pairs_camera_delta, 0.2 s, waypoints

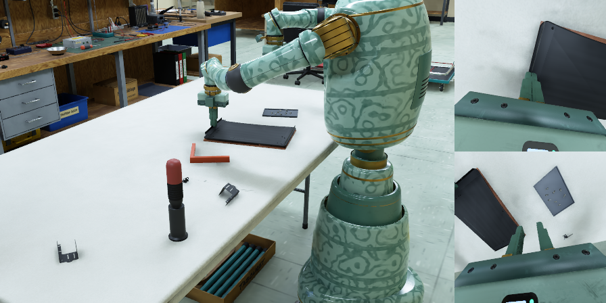R 186 -305 1904, 2 92 38, 57 -32 75, 27. L -52 -110 1861, 1 92 38, 95 11 -30, 0. Base. Camera 648, -2 -92 -38

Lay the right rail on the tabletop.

R: position x=+0 y=+0 z=+0 | L: position x=-1 y=+3 z=+0
